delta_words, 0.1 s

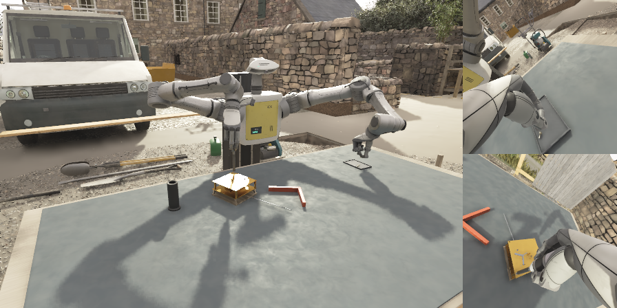R 6 363 1124, -8 99 9, -2 9 -100, 21, tips 16 32 133, 26 69 134, 7 68 134, -11 46 61. L 657 505 1363, 1 100 0, 30 0 -95, 0, tips 19 -45 122, 20 -56 123, 7 -49 68, -11 -47 60. Base. Camera 549, 0 33 94, 100 1 0

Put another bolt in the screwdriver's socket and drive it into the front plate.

R up 1 close 15t497525491i498488496m500495498r500500501 L right 9 down 4 near 29 tipnear 4 ccw 3 tipright 2t500494497i501505497m500501501r500500500 B500500500
